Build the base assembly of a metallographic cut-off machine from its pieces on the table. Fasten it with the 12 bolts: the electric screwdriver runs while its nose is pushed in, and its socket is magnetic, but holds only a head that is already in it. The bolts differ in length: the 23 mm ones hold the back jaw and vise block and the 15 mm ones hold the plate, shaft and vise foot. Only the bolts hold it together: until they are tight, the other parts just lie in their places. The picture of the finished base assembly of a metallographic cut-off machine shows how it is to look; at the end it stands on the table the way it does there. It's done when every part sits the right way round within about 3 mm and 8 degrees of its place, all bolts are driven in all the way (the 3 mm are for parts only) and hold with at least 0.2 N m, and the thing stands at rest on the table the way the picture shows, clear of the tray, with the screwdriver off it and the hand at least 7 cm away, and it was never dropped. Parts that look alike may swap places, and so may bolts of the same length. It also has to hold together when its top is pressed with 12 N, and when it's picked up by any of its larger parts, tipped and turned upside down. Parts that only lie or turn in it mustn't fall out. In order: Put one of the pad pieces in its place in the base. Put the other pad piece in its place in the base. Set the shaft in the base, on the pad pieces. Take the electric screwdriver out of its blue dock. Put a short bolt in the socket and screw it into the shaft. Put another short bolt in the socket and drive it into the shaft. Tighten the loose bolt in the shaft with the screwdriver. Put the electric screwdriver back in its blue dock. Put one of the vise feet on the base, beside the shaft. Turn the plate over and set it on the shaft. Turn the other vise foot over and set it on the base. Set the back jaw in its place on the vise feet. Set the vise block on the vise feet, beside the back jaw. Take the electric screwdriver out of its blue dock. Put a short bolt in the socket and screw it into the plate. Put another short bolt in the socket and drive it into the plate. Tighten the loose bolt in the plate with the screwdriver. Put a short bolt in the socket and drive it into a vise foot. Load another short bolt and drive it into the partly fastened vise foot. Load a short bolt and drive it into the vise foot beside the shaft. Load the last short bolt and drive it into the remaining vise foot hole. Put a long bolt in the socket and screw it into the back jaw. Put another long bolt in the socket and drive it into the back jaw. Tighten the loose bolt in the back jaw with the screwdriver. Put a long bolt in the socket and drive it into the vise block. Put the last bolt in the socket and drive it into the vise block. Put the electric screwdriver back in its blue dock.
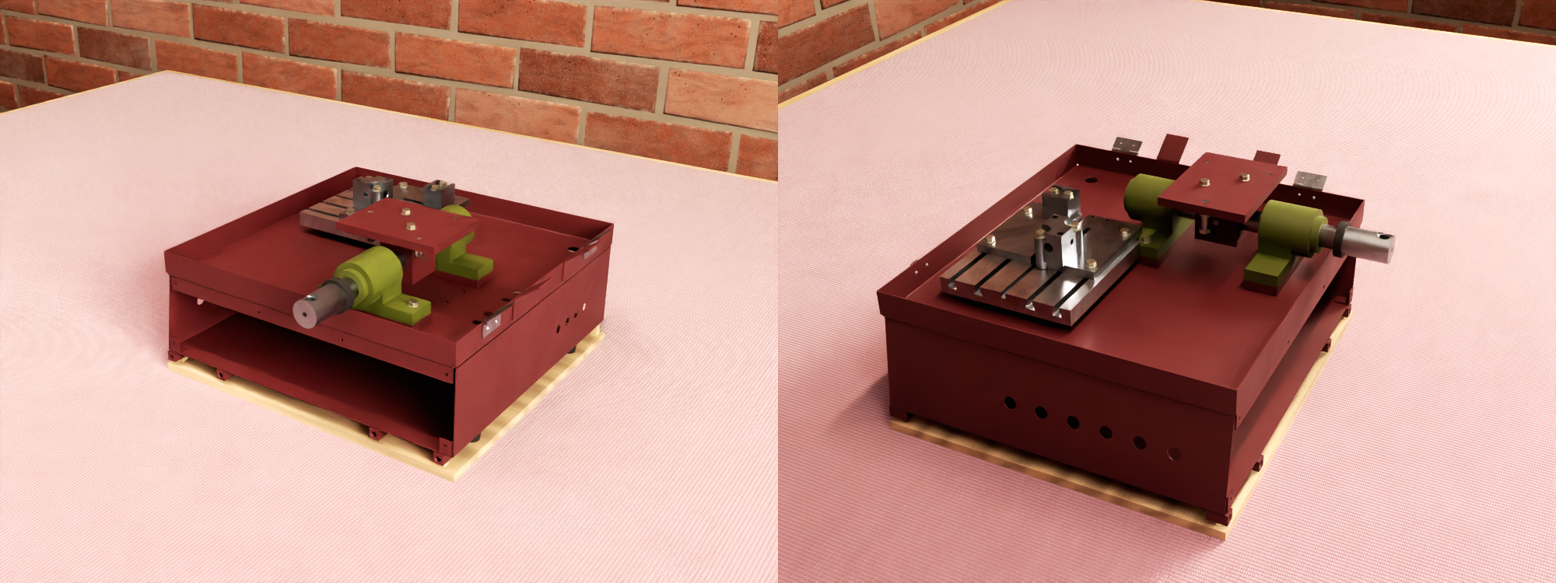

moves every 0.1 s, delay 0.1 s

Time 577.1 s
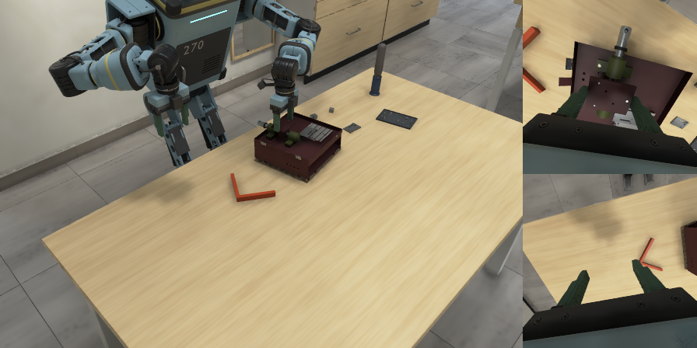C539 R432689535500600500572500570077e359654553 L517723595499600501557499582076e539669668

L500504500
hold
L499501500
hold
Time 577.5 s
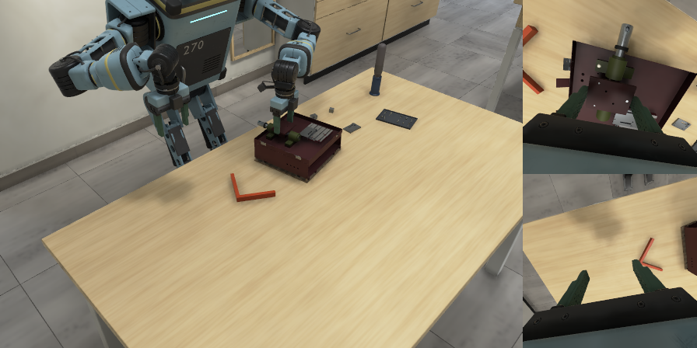C539 R432689535500600500572500570077e359654553 L517725595499600501557499582076e539670668

L500501500
hold
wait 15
L500500500501500500514
L500500500501500500505
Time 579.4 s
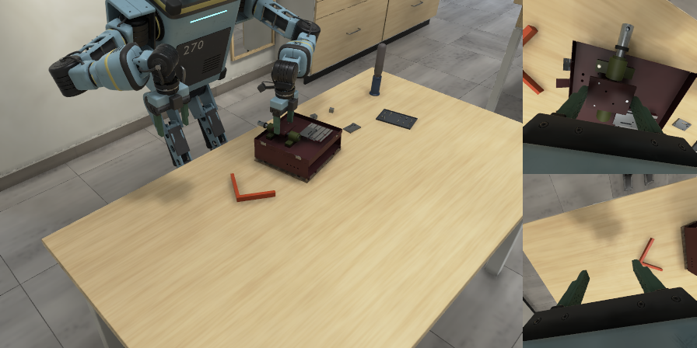C539 R432689535500600500572500570077e359654553 L517725594499600501557499582076e539670668

hold
hold
L500499500
L500493500
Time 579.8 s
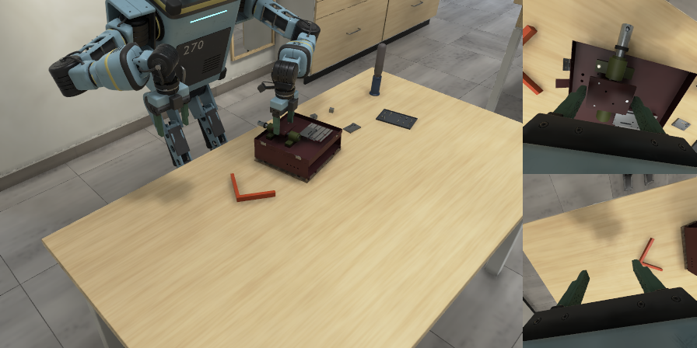C539 R432688535500600500572500570077e359654553 L517725594499600502557499582081e538670668

L500486500500500500505
L500481500
L500479501500500500505
L500482501
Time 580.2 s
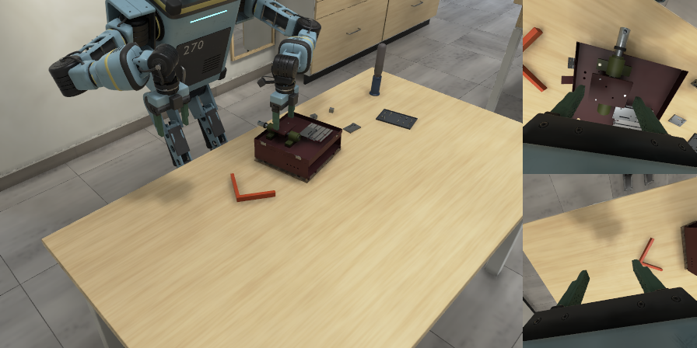C539 R432688535500600500572500570077e359654553 L517719595500600502557499582091e539667667

L501487500
L501494500
hold
L500500500
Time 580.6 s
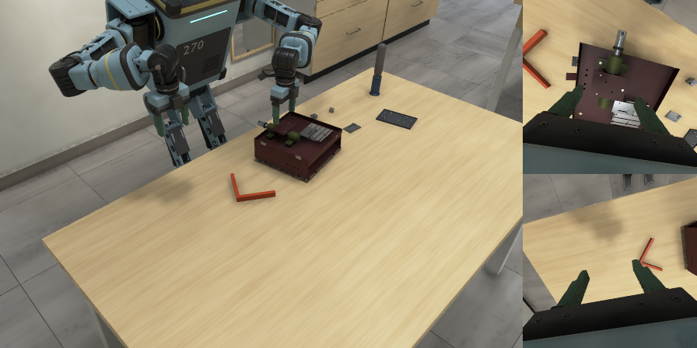C539 R432689535500600500572500570077e359654553 L517714595500600502557499582091e540664667

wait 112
L500499500
L500490500
L500480500500499500497
L511485508499493500507
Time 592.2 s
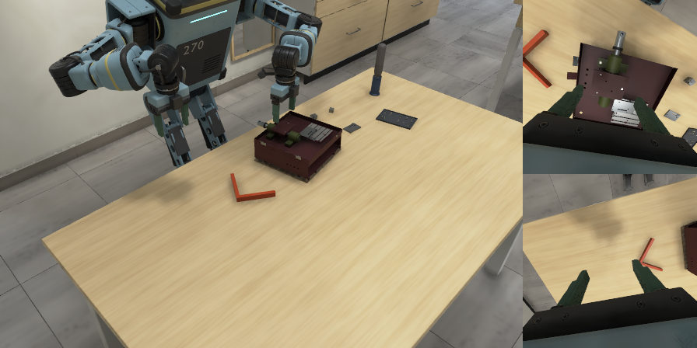C539 R432689535500600500572500570077e359654553 L517711595500600502557499582091e540663667

L526500519500486500497
L538511525500481501500
L543516527500478500495
L544518528500477500500
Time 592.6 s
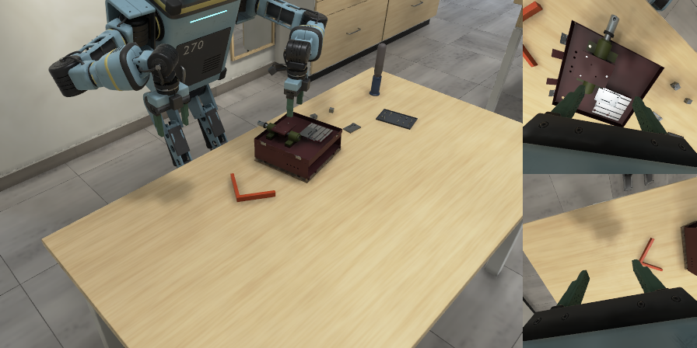C539 R432689535500600500572500570077e359654553 L529712603499600501537499593082e546663675

L543518528500477500497
L543519529500478500500
L543520530500478500497
L545521530500477500500
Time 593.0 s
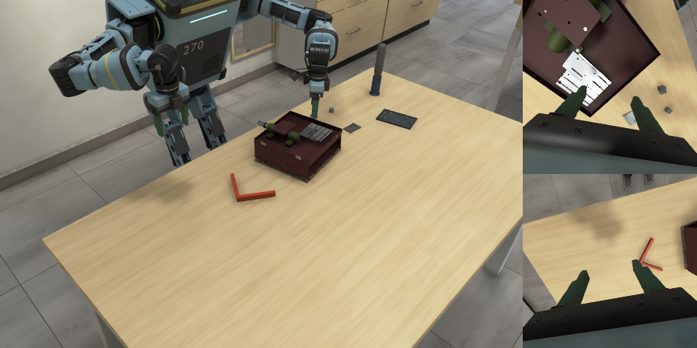C539 R432688535500600500572500570077e359654553 L548720615499600501504499600076e553667690

L547521528500477499497
L545521529500477499500
L543520530500478500497
L542520530500478500500
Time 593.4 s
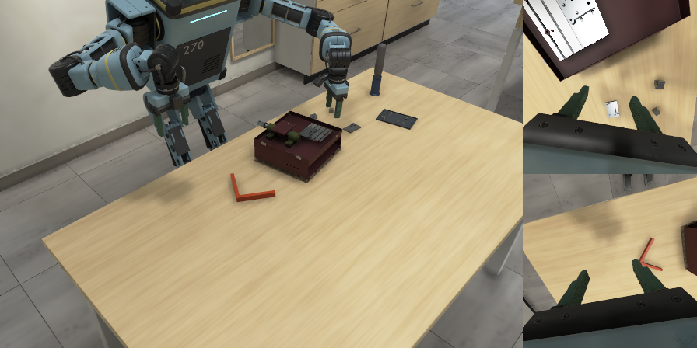C539 R432689535500600500572500570077e359654553 L567729628499600500469499595070e556670703

L543521529500478499497
L541523525500479499500
L536524521500482500500
L522523514500488500500
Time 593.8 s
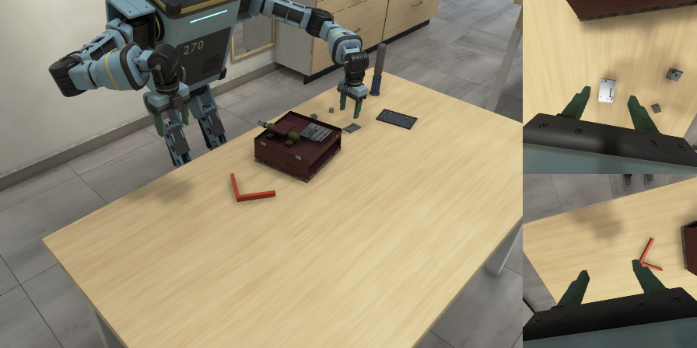C539 R432688535500600500572500570077e359654553 L585739640499600500441499580067e556672710

L508520507
L501513502
L500505500
hold
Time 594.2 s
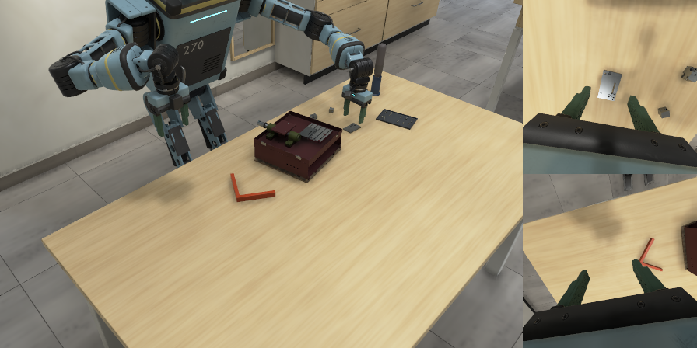C539 R432688535500600500572500570077e359654553 L589746643499600500435499576067e555675710

L499500500
hold
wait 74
L500502500500500500486
L500510501
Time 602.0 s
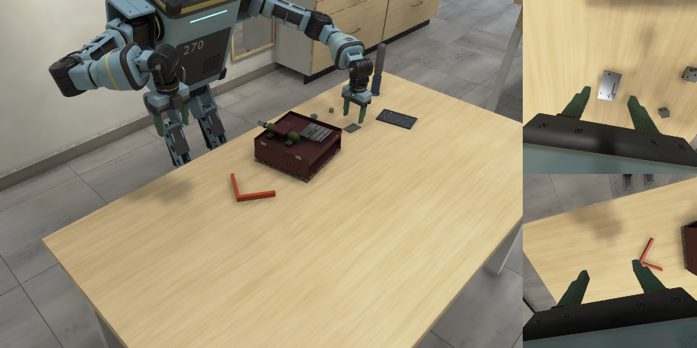C539 R432688535500600500572500570077e359654553 L589746643499600500435499576067e555676710

L499518501500500500487
L500520500
L501516500
L501509500
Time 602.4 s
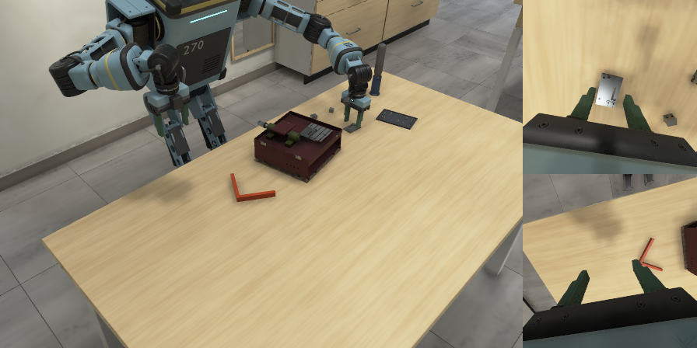C539 R432689535500600500572500570077e359654553 L589753643499600500435499576050e554678709

hold
L500500500
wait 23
L500503500
L501506499
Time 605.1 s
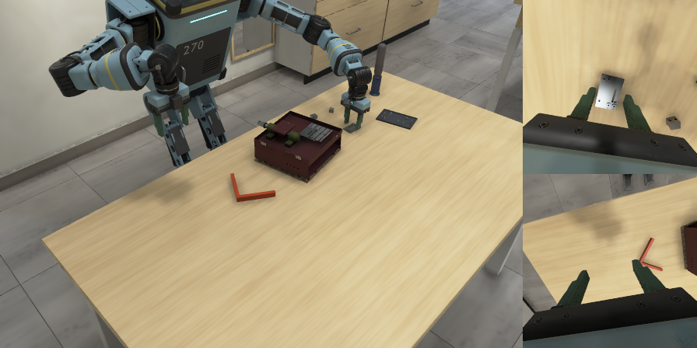C539 R432688535500600500572500570077e359654553 L589754643499600500435499576050e554679708

L501506499
L500504499
L500503500
hold
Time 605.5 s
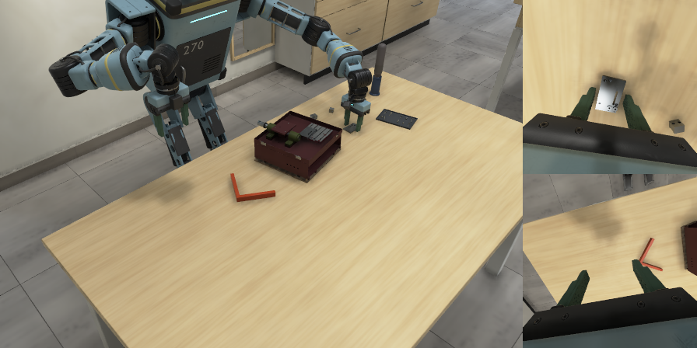C539 R432689535500600500572500570077e359654553 L590756642499600500435499576050e553680707

hold
L500500500500500500460
L500500500500500500460
L500500500500500500460
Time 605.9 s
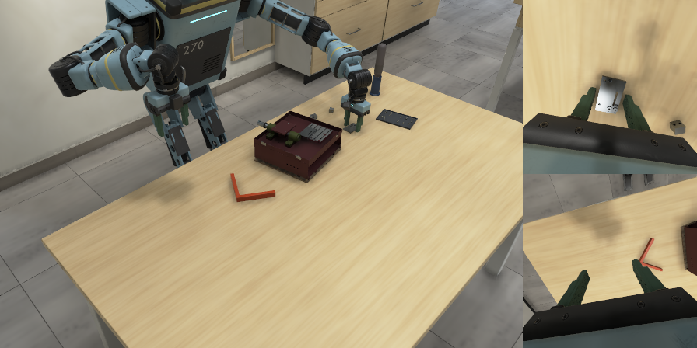C539 R432688535500600500572500570077e359654553 L589757642499600500435499576043e553680707

L500500500500500500490
L500500500500500500490
L500500500500500500490
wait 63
R502500502500500500505 L500498500
R507499509504499496500e499497500 L500489500
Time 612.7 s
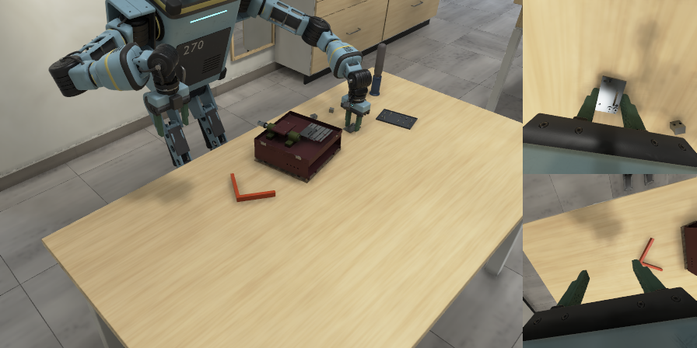C539 R432689535500600500572500570080e359654553 L589757642499600500435499576039e553680707

R514499518508498491500 L498477500499500500500
R522499529512497487500 L490466498497500503500
R530499538515496483500 L480461494494501506500
R534500542517496480500 L469465489490502510500
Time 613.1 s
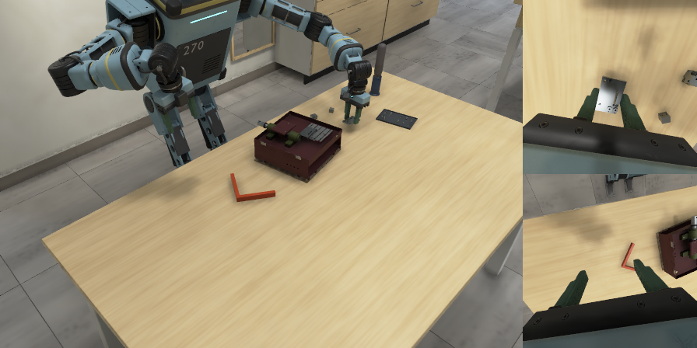C539 R439688545514598514568480571082e359654553 L586746642496600497435500576039e555677711

R535499544518496479506 L460472486487503514500
R535497545518496479500 L454477483485503516500
R535494544517496479506e498509502 L451479481484502517500
R532494540516497479500 L450481483484502517500
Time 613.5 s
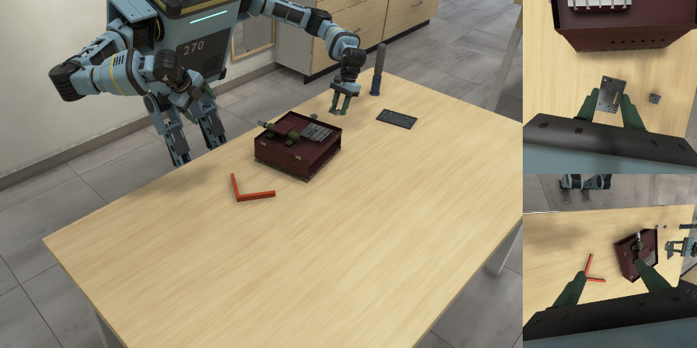C539 R454687564541583539552444565091e358658554 L569734635477595478438503578039e556676719

R528495535515497481500 L450481483483503516500
R520497526511498485500 L450482483482503516500
R513497516507499490500 L450480483482502516500
R505498507 L453480485484502515500
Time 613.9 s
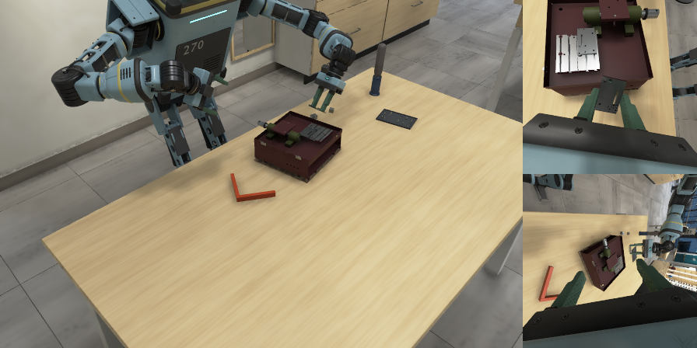C539 R465685577557562555533422553091e358662554 L548725628455579457439509579039e554680726

R501500502501500498500 L458481488485502513500
L469486491488501510500
L480492494493501507500
L490496497497501504500
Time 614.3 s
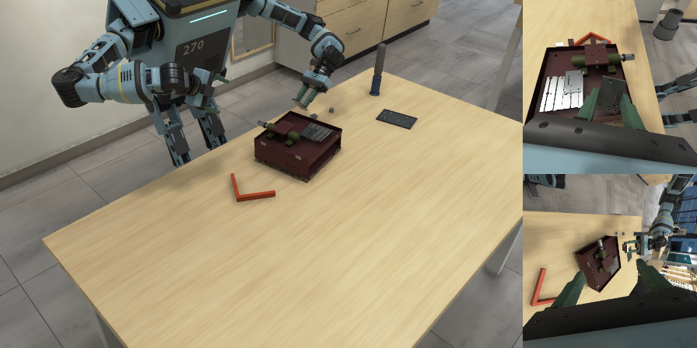C539 R466685578558559556530420552091e357663555 L532718623443560445439514578039e551685730

L496499499
R500500500
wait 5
L500499500499500500500 B500501500
B500504500
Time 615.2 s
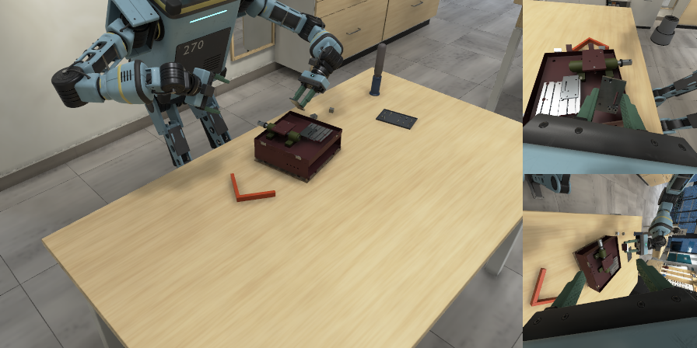C539 R466685578558559556531420552091e357663555 L530718623441558444439514578039e551686730

B500510500
B500517500
B501523500
B501528500
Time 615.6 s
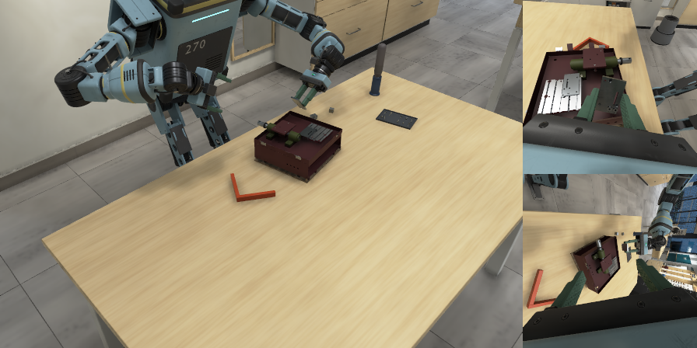C539 R468685580558559556530420552091e360663557 L533718625441558444439514578039e553686733

B500531499
B500534499
B501535500
B501534500
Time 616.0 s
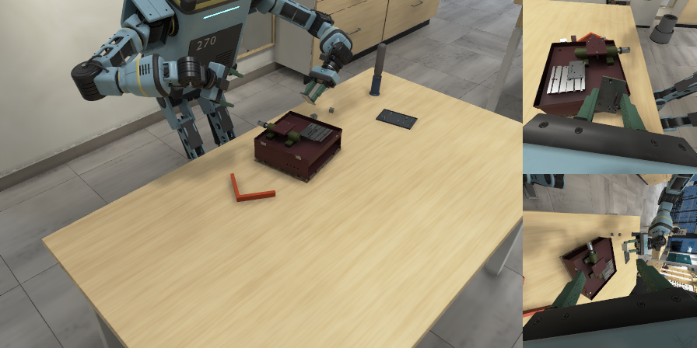C539 R478685590558559556531420552091e370663567 L542718635441558444440514578039e563686742

B501532500
B500529499
B500525500
B500521500
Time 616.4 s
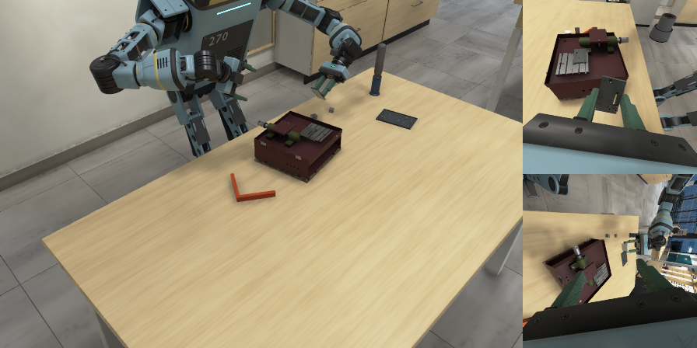C539 R488685600558559556531420552091e380663576 L553718644441558444440514578039e573686752

B501515500
B500508500
hold
hold
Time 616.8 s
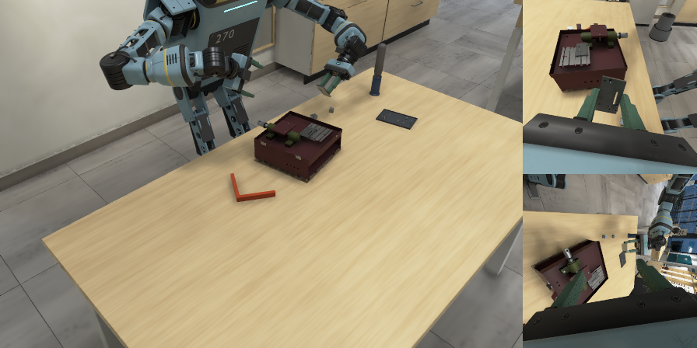C539 R493685605558559556531420552091e385663581 L558718649441558444440514578039e578686757

hold
hold
hold
hold
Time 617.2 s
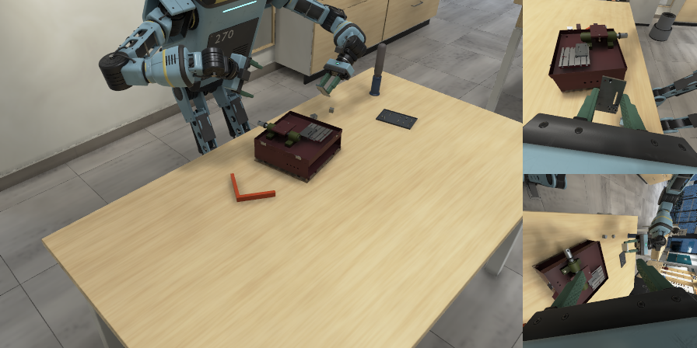C539 R493685604558559556531420552091e384663581 L557718649441558444440514578039e578686756

hold
L500500500
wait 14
R501501501 L499499500
R505505506503500496500 L491495497496500503500
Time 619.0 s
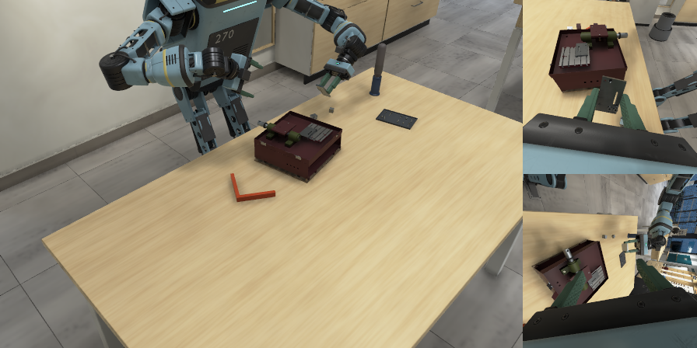C539 R493685604558559556531420552091e385663581 L558718649441558444440514578039e578686757

R511510514506499492500 L481491494492501506500
R518514523509499488500 L468488491488501510500
R523517529511498484500 L458485488485501513500
R524519532512499482500 L454483487483501514500
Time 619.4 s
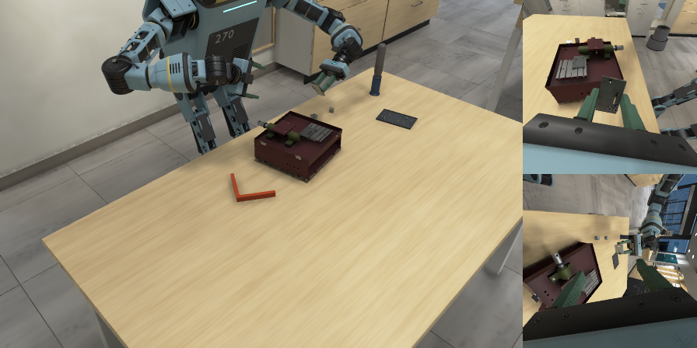C539 R497689610564548561521414546091e386668582 L550714647436547439439517577039e576690757

R524520533513499481500 L454480487483501515500
R523520531513499482500 L455481487483500514500
R521518527511500483500e516546520 L460484489484500513500
R517513520508501487500 L470487492488500510500
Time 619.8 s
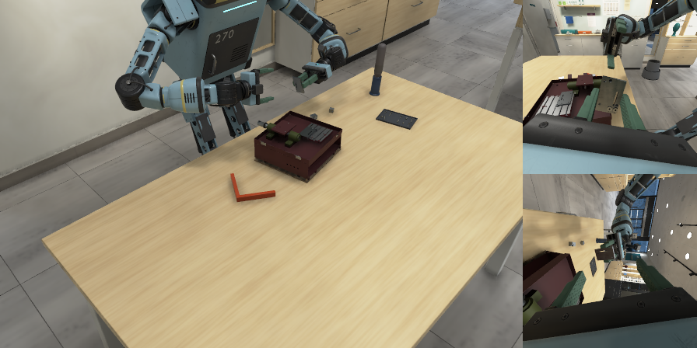C539 R508698624571517569495404528091e392687587 L530707641429516432435523573039e567703756

R511509514506500492500 L480491494492500507500
R506504507503500496500 L490495497
R502502502
hold
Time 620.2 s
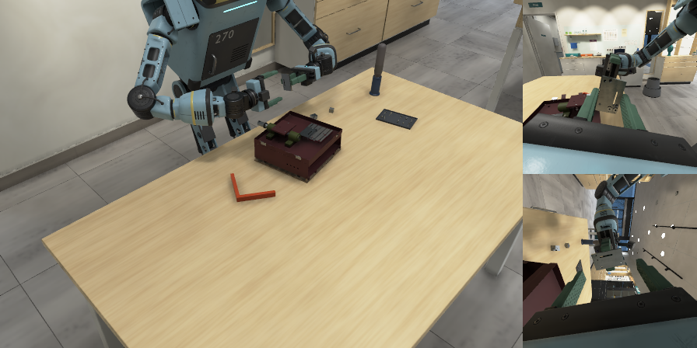C539 R513702631572500569482403519091e396699594 L520702638428499430433525569039e560710754

hold
hold
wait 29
R503501504500500500491
R508502510
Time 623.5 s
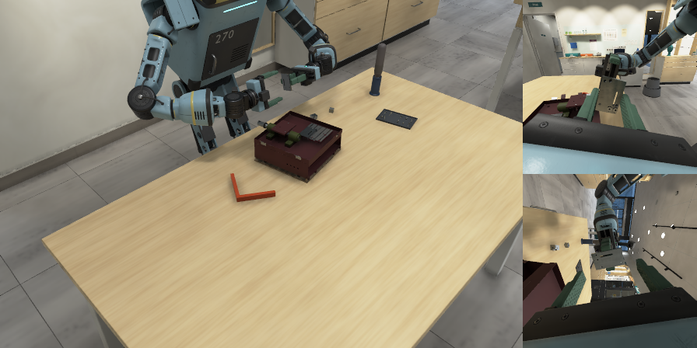C539 R513702631572500569482404519091e396699594 L520702638428499431433525570039e560710754

R512502514501500500489
R513502514
R512502512500500500500
R508501510
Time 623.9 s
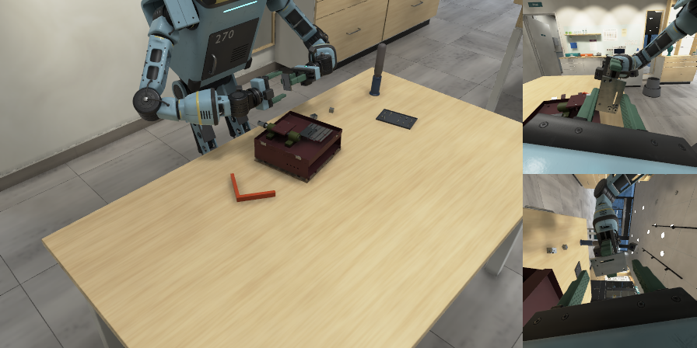C539 R518703636572500569482403518077e401702595 L520703638428499431433525570039e560710754

R505500506
R504500503
R503500502
R502500502
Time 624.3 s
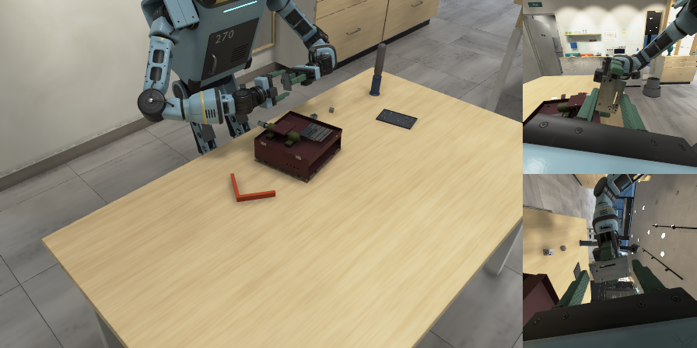C539 R521703639572500569482403519077e404703595 L520702638428499431433525570039e560710754

hold
hold
R500500500500500500460
R500500500500500500460
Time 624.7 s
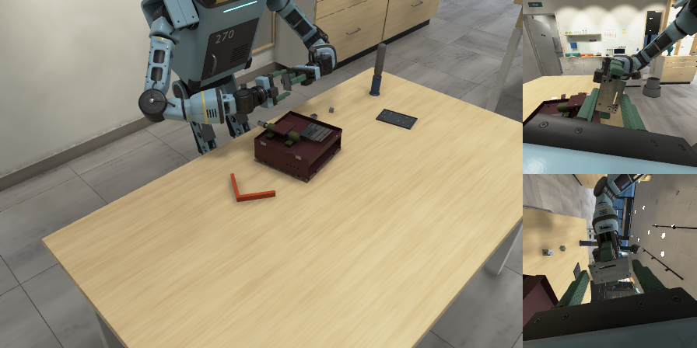C539 R521703639572500569482403519077e405703595 L520702638428499431433525570039e560710754

R500500500500500500460
R500500500500500500490
R500500500500500500490
R500500500500500500490
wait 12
L500500500500500500514
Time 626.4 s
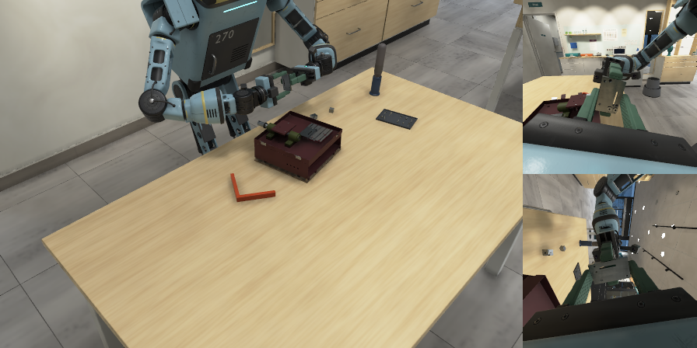C539 R521703639572500569482403519065e405703595 L520702638428499431433525570039e560710754

L500500500500500500510
hold
R500500500
L501500501
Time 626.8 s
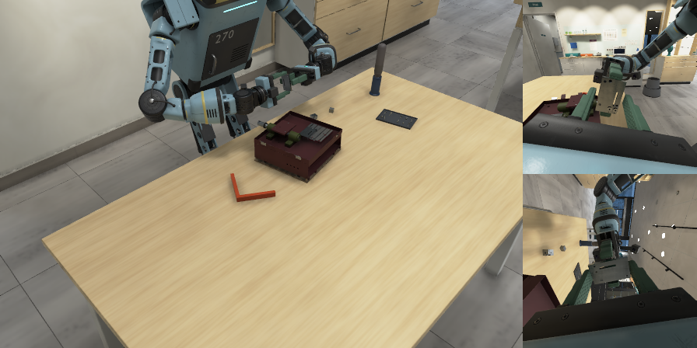C539 R521703639572500569482403519065e405703595 L520702638428499431433525570049e560710754

L506500505
L512499510500500500505
L518500515
L520501518499500500506
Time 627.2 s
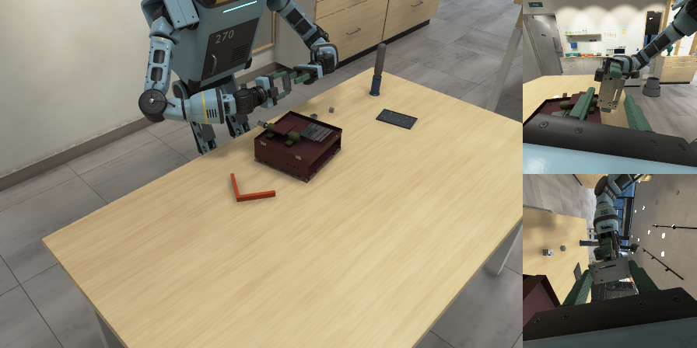C539 R521703639572500569482403519065e405703595 L524702641428499431433525569054e561710756

L516501516
L511499511
L506498505
hold
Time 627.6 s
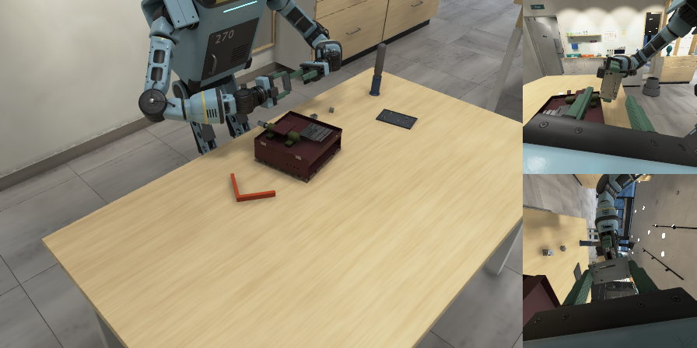C539 R521703639572500569482403519065e405703595 L530702647428499431433526569059e561708762

L500500500
hold
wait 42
L505499503503500498500
L514498509508500494500
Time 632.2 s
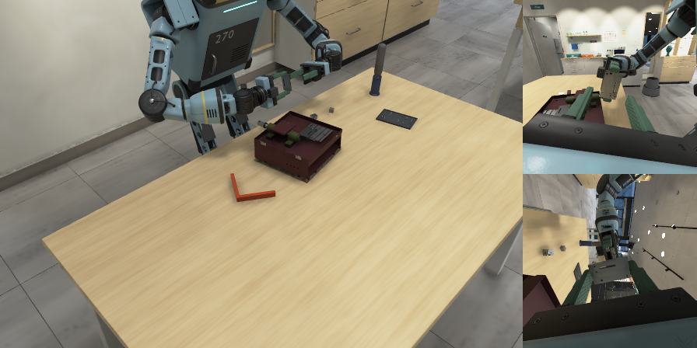C539 R521703639572500569482403519065e405703595 L530702648428499431433525570059e561708762

L525497518514500490500
L536496526520500486500
L543495530523499483500
L546494531525498481500
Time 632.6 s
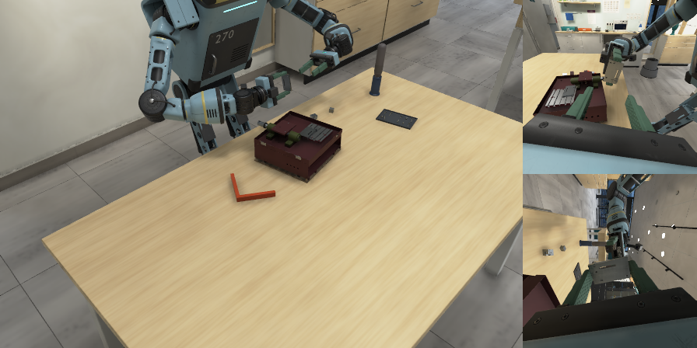C539 R521703639572500569482403519065e405703595 L543701656431528434436520575059e571694768

L546493531525498481500
L547492531525497480500e515459505
L547491532524497480500
L546489533524497480500
